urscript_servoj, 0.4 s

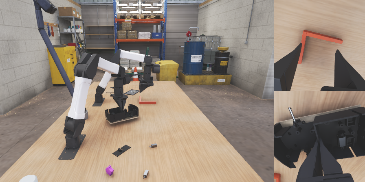R joints 57 21 92 67 90 -61, 278 -35 68, 0 -1 -100, -89 -46 0, 2. L joints 1 29 72 83 90 3, 399 292 105, -8 0 -100, -3 100 1, 75. Camera 368 -1014 498, 0 96 -30, 100 -1 -1
servoj([0.9962, 0.3662, 1.6010, 1.1773, 1.5758, -1.0577]) # right
rq_move(248) # right
servoj([0.0191, 0.5141, 1.2578, 1.4479, 1.5729, 0.0472]) # left
rq_move(0) # left

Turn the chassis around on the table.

servoj([1.0216, 0.3388, 1.6639, 1.1411, 1.5758, -1.2584]) # right
rq_move(255) # right
